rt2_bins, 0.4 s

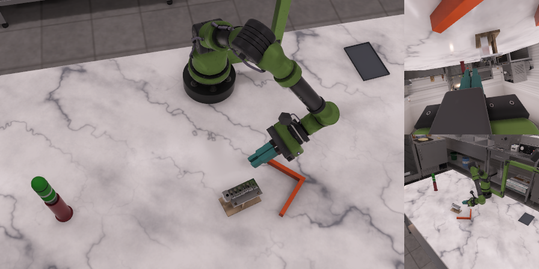R 352 50 95, 22 -86 -46, 97 25 0, 6. Camera 816 -187 1096, -49 10 -86, 20 98 0

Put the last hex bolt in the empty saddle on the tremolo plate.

0 160 119 122 128 128 129 254
